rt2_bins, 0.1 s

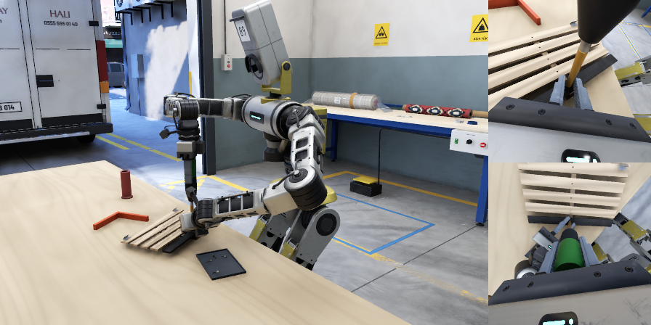R 372 88 960, 0 1 -100, -50 -87 0, 37. L 371 93 795, 0 -83 -55, -100 0 0, 18. Base. Camera 666 1271 1306, -36 -90 -24, -93 37 -1

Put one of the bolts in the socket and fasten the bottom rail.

0 128 128 127 128 128 128 255 128 128 128 128 128 128 213 128 128 128
